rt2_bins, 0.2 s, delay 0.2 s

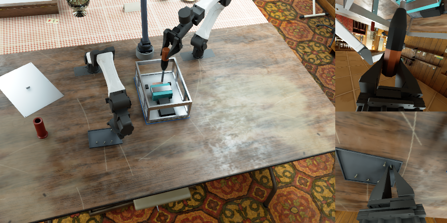R 487 -266 776, 0 -1 -100, -35 93 -1, 12. L 250 27 971, 55 -77 -32, 81 58 -1, 34. Camera 1401 -410 2071, -58 25 -78, 29 95 9

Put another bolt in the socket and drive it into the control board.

0 128 128 128 128 128 128 213 128 128 128 128 128 128 174
